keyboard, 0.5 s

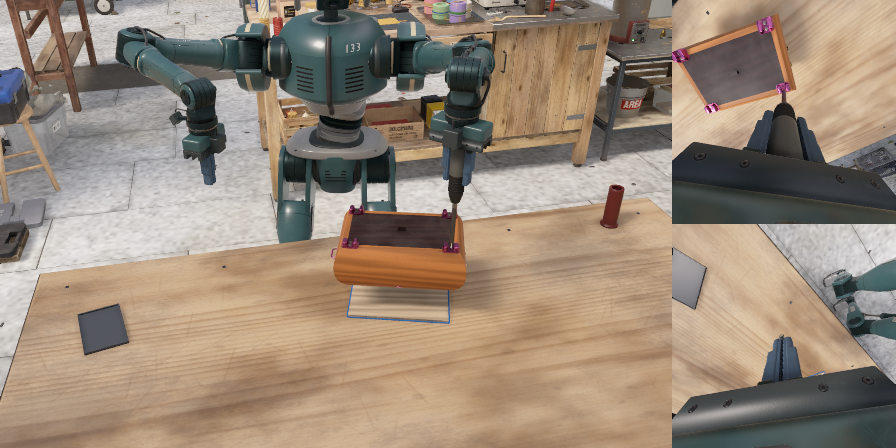R -313 722 1379, -1 100 0, 37 0 93, 2. L 225 622 1177, 0 100 0, 81 0 -59, 32. Base. Camera 994, -1 53 85, 100 3 0

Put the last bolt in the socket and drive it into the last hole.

R> x1 L> f5 s1 x32
